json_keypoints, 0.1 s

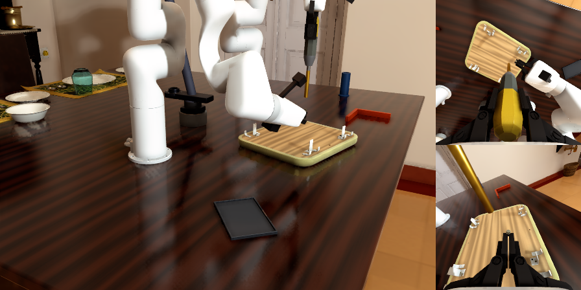R 434 -137 129, 25 91 -32, 90 -34 -27, 2. L 436 -86 355, -1 1 -100, 22 -97 -1, 31. Camera 766 -1201 454, -45 82 -35, 88 48 0
{"right": {"points": [404.0, -247.0, 167.9, 424.2, -133.7, 132.1, 443.9, -141.2, 126.2]}, "left": {"points": [436.5, -86.8, 475.2, 441.5, -111.2, 355.0, 430.1, -61.1, 355.3]}}

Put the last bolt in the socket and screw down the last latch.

{"right": {"points": [403.0, -231.0, 163.7, 423.1, -116.2, 133.1, 442.6, -121.8, 131.6]}, "left": {"points": [437.0, -90.0, 477.2, 439.7, -98.5, 357.1, 434.6, -79.2, 357.3]}}
